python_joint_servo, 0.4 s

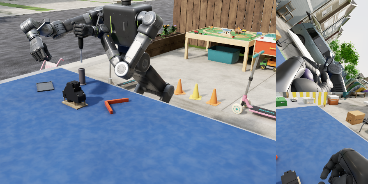R joints 80 14 -56 55 95 -73 -2, 595 9 997, -37 37 -85, 71 71 1, 0, tips 18 37 106, 18 57 108, 7 43 73, -10 40 66, -21 39 59. L joints 35 -8 -76 124 -64 -90 137, 367 -120 1129, 74 -65 15, -64 -76 -11, 0, tips 35 -63 103, 20 -36 69, 6 -35 69, -9 -31 64, -22 -33 58. Torso joints 272. Base. Camera 1397 1328 1423, -69 -62 -38, -66 75 0
right.servo_j([1.388, 0.249, -0.980, 0.956, 1.659, -1.268, -0.043])
right.gripper.move(0.000)
right.move_thumb(0.018, 0.037, 0.106)
right.move_index(0.018, 0.057, 0.108)
right.move_middle(0.007, 0.043, 0.073)
right.move_ring(-0.010, 0.040, 0.066)
right.move_little(-0.021, 0.039, 0.059)
left.servo_j([0.615, -0.144, -1.321, 2.169, -1.120, -1.574, 2.383])
left.gripper.move(0.000)
left.move_thumb(0.035, -0.063, 0.103)
left.move_index(0.020, -0.036, 0.069)
left.move_middle(0.006, -0.035, 0.069)
left.move_ring(-0.009, -0.031, 0.064)
left.move_little(-0.022, -0.033, 0.058)
torso.move(0.272)
base.move(0.000, 0.000, 0.000)

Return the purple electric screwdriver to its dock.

right.servo_j([1.390, 0.249, -0.980, 0.959, 1.658, -1.268, -0.041])
right.move_index(0.019, 0.056, 0.108)
right.move_ring(-0.010, 0.040, 0.065)
left.servo_j([0.682, -0.158, -1.457, 2.089, -1.142, -1.707, 2.492])
left.move_thumb(0.035, -0.066, 0.102)
left.move_index(0.021, -0.046, 0.056)
left.move_middle(0.005, -0.044, 0.060)
left.move_ring(-0.009, -0.041, 0.054)
left.move_little(-0.022, -0.041, 0.048)
